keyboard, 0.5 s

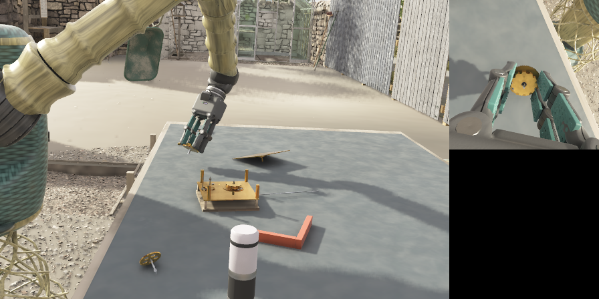R -75 360 1407, -36 83 -43, -82 -5 58, 35. Camera 428, 1 26 97, 100 -5 0

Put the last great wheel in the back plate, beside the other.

> d39 r44 s93 i13 q9 l4 x8
